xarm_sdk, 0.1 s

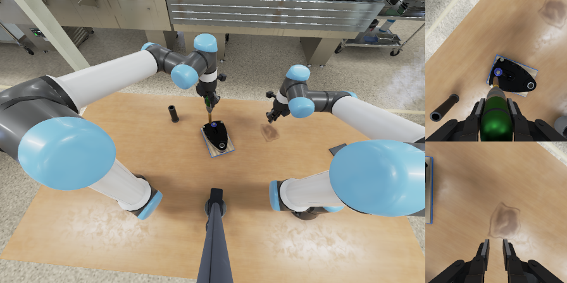R 448 -270 152, 1 1 -100, 55 -84 0, 22. L 449 66 246, 0 -2 -100, -71 -71 2, 35. Camera -95 5 846, 48 4 -88, 8 -100 0
right.set_servo_cartesian([448.3, -270.0, 152.2, -179.8, -0.5, 33.4])
right.set_gripper_position(223)
left.set_servo_cartesian([448.5, 65.6, 246.1, 179.1, -1.1, -44.9])
left.set_gripper_position(350)

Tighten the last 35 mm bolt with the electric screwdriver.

right.set_servo_cartesian([448.3, -269.8, 152.3, -179.8, -0.5, 33.4])
left.set_servo_cartesian([435.1, 94.4, 246.2, 179.8, -1.0, -45.0])
left.set_gripper_position(253)
